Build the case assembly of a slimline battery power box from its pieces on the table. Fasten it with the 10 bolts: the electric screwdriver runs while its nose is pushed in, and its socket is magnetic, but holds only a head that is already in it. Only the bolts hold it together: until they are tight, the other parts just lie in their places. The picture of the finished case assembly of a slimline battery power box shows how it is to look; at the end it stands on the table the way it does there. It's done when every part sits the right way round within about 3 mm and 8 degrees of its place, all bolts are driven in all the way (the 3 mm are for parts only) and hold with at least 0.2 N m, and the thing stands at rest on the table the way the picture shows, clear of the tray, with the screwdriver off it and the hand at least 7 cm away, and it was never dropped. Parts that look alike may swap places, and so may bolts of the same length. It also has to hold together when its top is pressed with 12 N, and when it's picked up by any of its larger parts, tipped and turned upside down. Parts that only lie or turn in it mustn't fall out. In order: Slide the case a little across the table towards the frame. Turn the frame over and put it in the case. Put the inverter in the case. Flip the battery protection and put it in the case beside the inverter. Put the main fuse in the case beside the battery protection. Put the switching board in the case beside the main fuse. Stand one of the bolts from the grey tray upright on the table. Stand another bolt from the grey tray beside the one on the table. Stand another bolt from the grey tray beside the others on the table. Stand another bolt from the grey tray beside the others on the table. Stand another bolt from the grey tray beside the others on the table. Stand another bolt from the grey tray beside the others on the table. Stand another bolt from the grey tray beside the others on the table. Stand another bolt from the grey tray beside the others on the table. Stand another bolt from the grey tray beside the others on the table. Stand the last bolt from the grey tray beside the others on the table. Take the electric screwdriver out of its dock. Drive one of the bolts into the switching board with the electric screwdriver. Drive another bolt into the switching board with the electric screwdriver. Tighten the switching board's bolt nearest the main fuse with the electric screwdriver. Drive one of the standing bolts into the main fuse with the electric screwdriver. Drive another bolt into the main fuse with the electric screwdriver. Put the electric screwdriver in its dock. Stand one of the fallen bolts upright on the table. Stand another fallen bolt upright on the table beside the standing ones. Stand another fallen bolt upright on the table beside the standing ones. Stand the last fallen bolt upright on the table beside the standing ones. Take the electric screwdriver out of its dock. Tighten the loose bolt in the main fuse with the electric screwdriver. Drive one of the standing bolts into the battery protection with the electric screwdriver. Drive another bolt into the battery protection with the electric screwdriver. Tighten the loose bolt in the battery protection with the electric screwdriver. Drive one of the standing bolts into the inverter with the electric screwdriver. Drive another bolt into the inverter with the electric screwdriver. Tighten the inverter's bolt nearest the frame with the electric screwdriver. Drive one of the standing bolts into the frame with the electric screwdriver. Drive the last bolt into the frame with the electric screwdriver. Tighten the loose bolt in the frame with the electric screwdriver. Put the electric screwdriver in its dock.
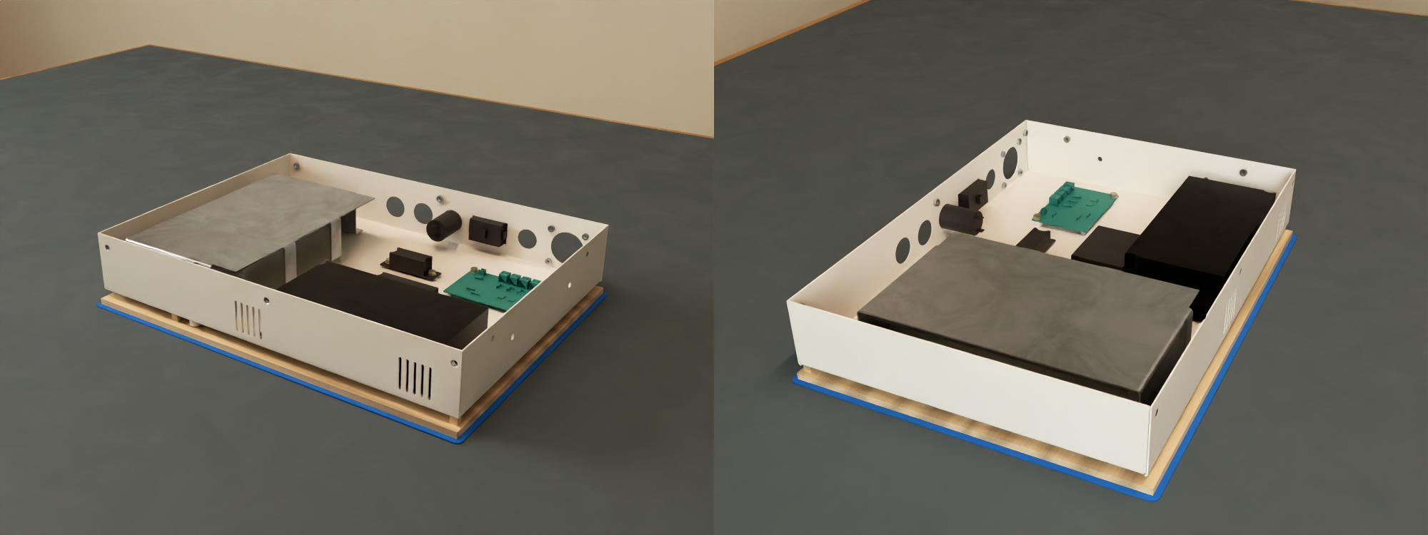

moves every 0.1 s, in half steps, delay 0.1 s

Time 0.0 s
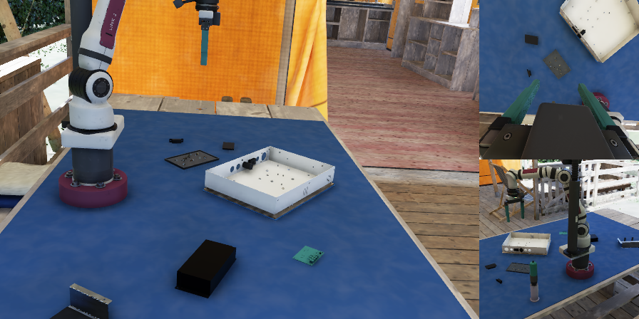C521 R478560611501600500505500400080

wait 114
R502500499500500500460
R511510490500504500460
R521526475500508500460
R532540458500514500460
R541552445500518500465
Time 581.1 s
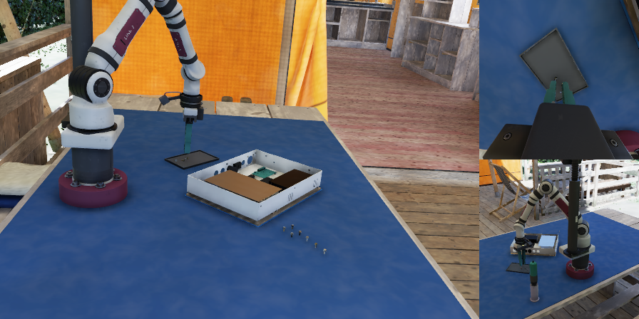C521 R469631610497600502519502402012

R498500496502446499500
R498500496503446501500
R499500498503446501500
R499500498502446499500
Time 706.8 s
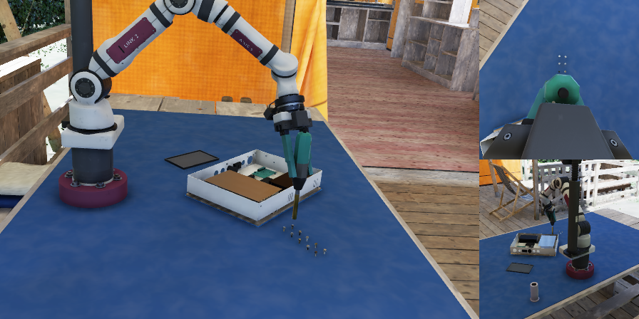C521 R543604509522589459412501453034

R498514501
R500510500
R500504500
R498502501
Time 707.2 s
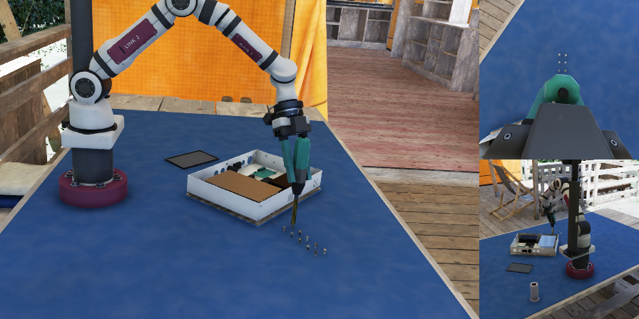C521 R542607509522589459412501453034

R498502501
hold
R500500500
hold
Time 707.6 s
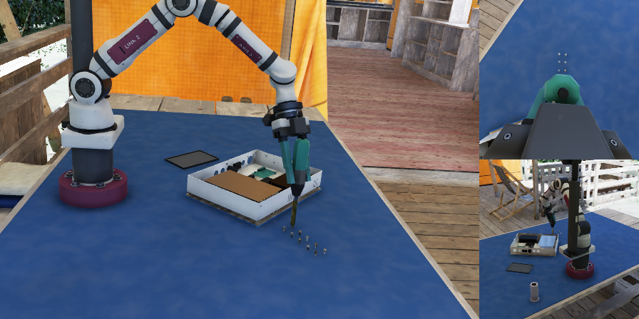C521 R542608509522589459412501453034

hold
hold
hold
hold
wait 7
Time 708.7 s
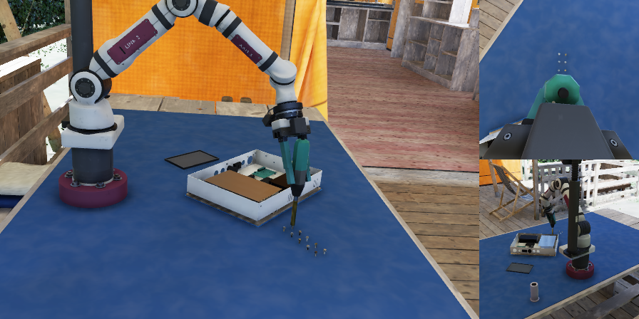C521 R542608509522589459412501453034

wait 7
R500500500
R498500501
hold
hold
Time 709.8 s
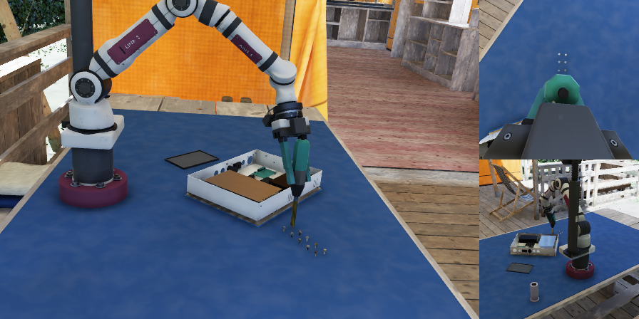C521 R542608509523588459412501453034

hold
hold
hold
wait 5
R500502500
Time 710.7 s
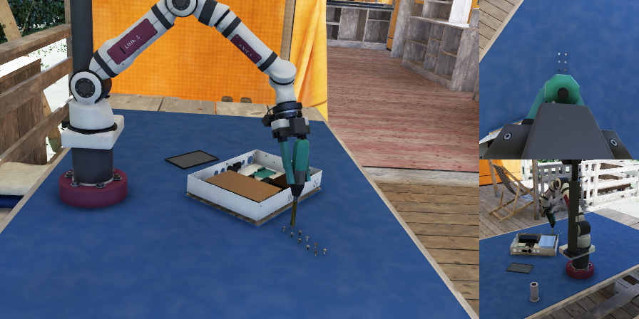C521 R542608509523588459412501453034

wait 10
R500502500
hold
hold
hold
hold
R500498500
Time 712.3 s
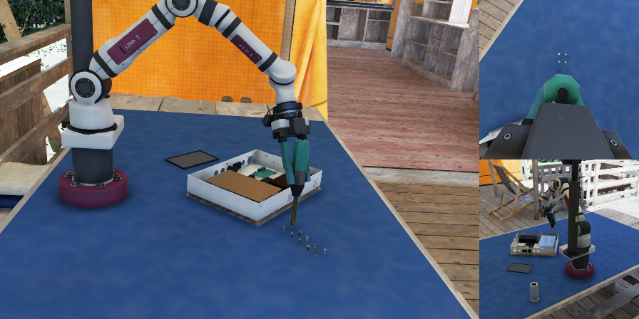C521 R542608509523588459412501453034

R500492500
R502482499501494502500
R504470498501486502500
R506468499503474501500
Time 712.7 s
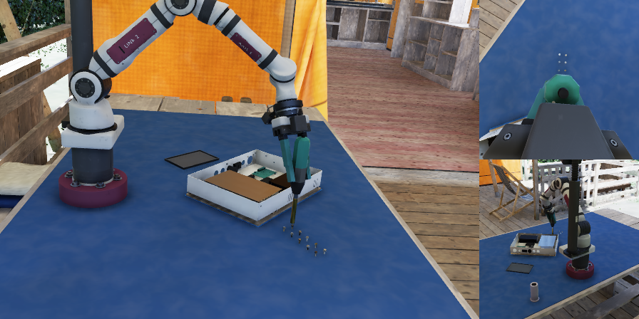C521 R542606509523589460413500450034

R506474499504460503500
R504482500502452504500
R503488501500450500500
R501492502501450497500
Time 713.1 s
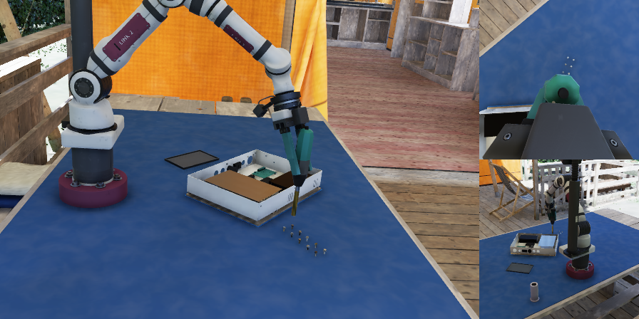C521 R543602509532590471433500426034

R501496502499450498500
R500500504497456499500
R498502505498464496500
R497506504498474496500
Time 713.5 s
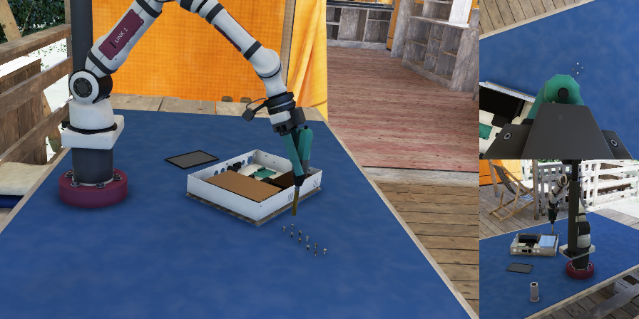C521 R544602509542589485466500406034

R496510500499482498500
R498508501
hold
hold
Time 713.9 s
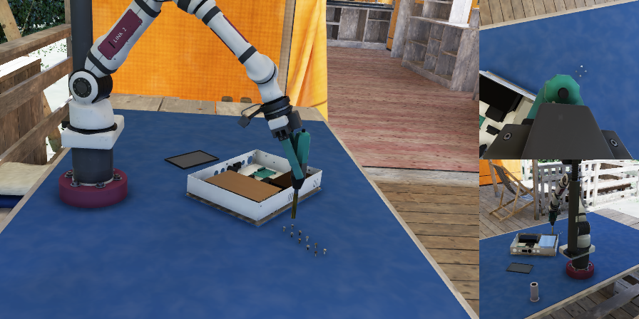C521 R543604510544589488473500404034

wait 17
R500500500
R501508497
R501514497
R501514497
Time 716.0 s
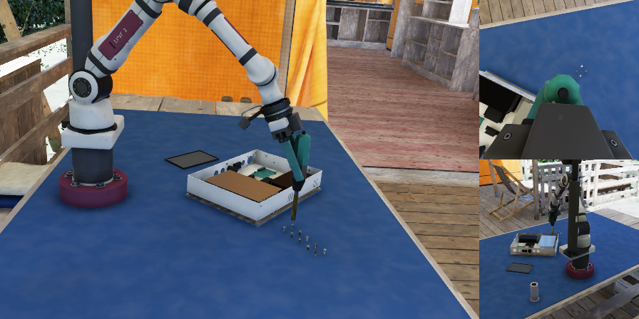C521 R544605509544589488473500404034

R501510497
R500506500
R498504501
R498502501
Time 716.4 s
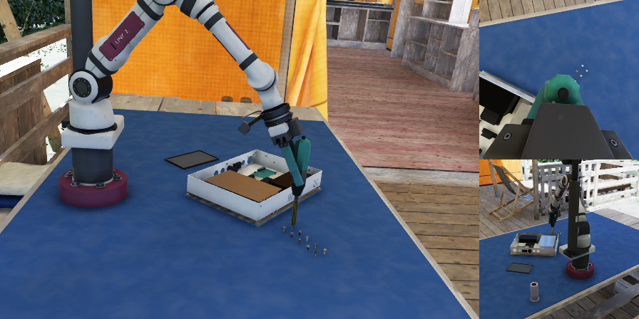C521 R544608509544589488473500404034

R500502500
R500500500
hold
hold
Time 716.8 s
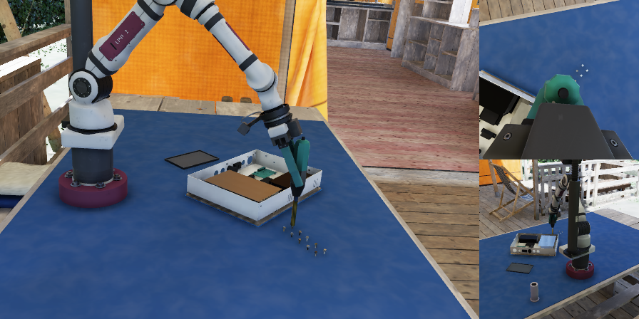C521 R544608509544589488473500404034

hold
hold
hold
hold
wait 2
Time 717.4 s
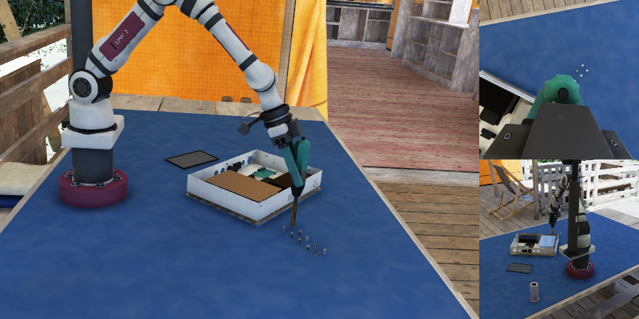C521 R544608509544589488473500404034

hold
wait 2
R500498500
R500492500
R500484500
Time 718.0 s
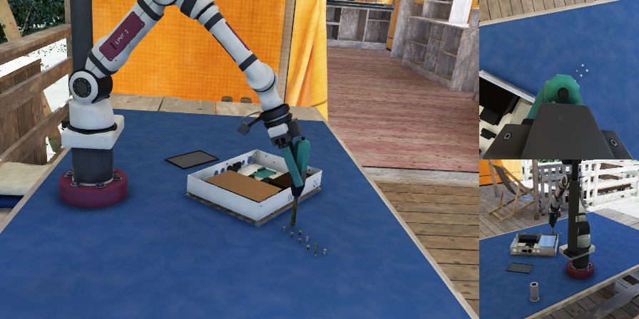C521 R544608509544589488473500404034

R500474500500498500500
R500476500500496500500
R500486500
hold
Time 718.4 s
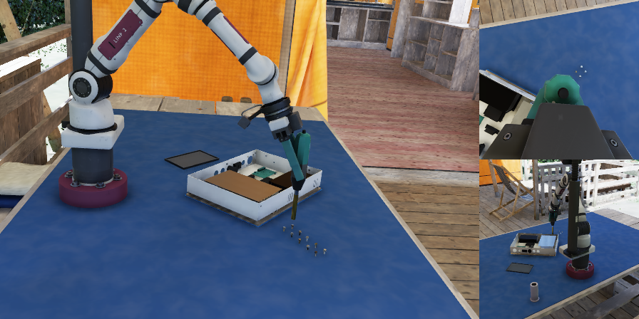C521 R544604509544589489475500403034

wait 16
R500502500
R502510499
R502516499
R500514500
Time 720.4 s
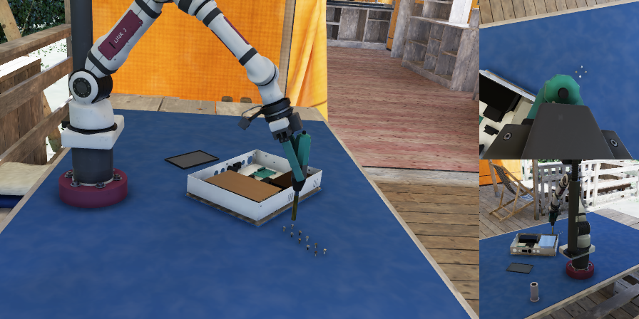C521 R544605509544589489475500403034

R499510503
R501504502
R500502500
R499502498
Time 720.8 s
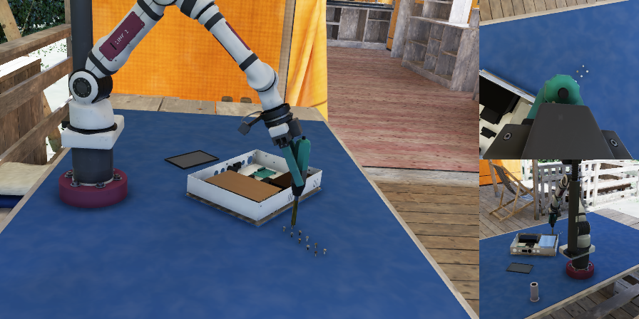C521 R544608509544589489475500403034

hold
hold
hold
hold
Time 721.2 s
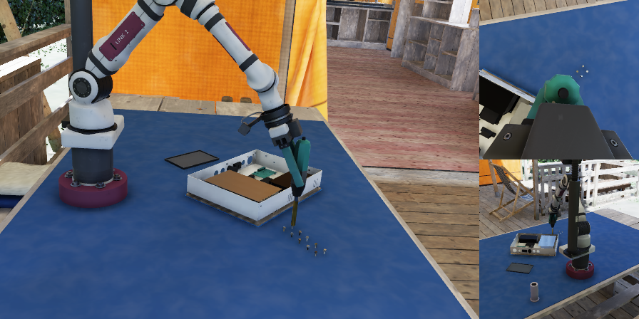C521 R544608509544589489475501403034

hold
hold
hold
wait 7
R500494500
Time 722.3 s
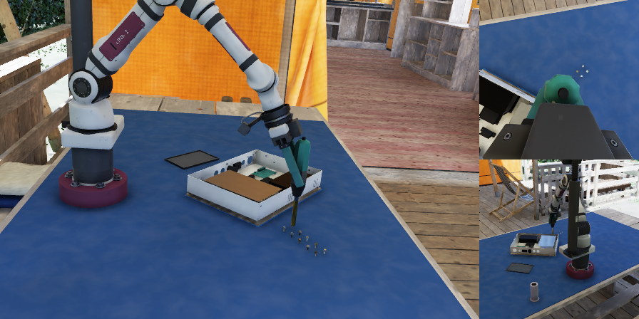C521 R544608509544589489475500403034

R500488500500502500500
R500484500500506500500
R499484498500512500500
R499488498500520500500
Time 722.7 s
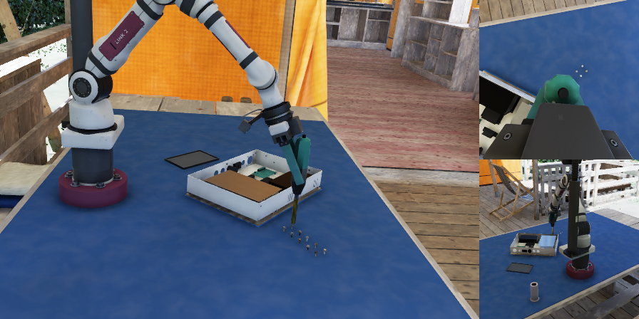C521 R544606509544589488473500404034

R500490500500526500500
R500490500499526498500
R499492498499520498500
R500494500500514500500
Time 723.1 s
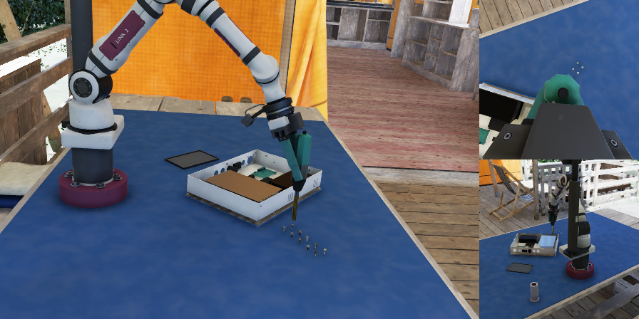C521 R544604509541589480456500410034

R498496501500510500500
hold
R500498500
hold
